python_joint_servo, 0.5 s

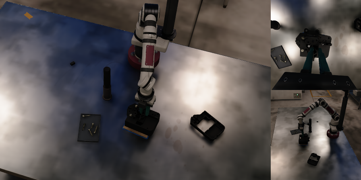R joints -14 37 90 -16 67 2, 412 112 122, -9 1 -100, 13 99 0, 16. Camera 1371 277 1568, -59 -13 -80, -29 96 5
arm.servo_j([-0.249, 0.653, 1.570, -0.286, 1.174, 0.032])
arm.gripper.move(0.016)

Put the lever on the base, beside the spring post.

arm.servo_j([-0.251, 0.672, 1.576, -0.281, 1.143, 0.053])
arm.gripper.move(0.000)
